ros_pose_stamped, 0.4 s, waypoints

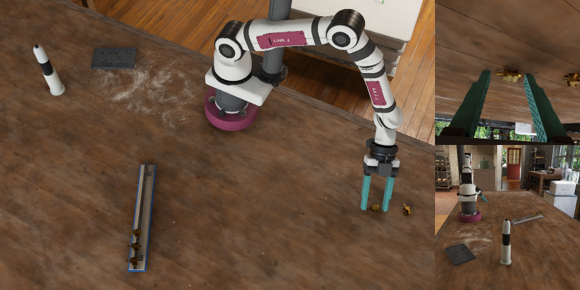R 118 500 777, 59 27 -76, -42 91 0, 46. Camera 763 382 1848, -48 -27 -84, -49 87 -1
pose: {position: {x: 0.1182, y: 0.4996, z: 0.7775}, orientation: {x: -0.202, y: 0.917, z: 0.073, w: 0.335}}
gripper: {position: 0.0457}

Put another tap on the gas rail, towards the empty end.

pose: {position: {x: 0.1181, y: 0.4995, z: 0.7776}, orientation: {x: -0.202, y: 0.917, z: 0.073, w: 0.335}}
gripper: {position: 0.0003}
